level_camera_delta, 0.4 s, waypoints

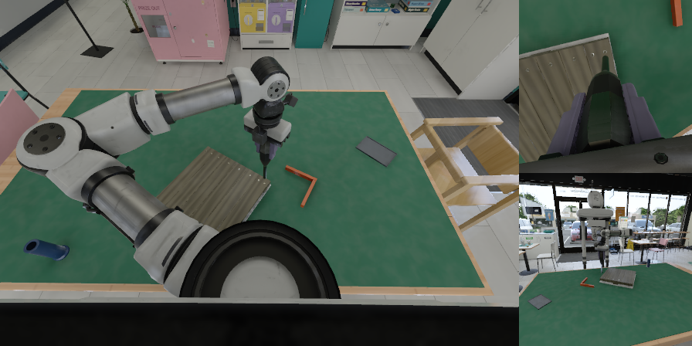R 18 460 365, 0 100 -1, 84 0 -55, 34. Base. Camera 697, 0 85 53, 100 0 0

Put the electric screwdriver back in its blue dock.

R445447480500479500490
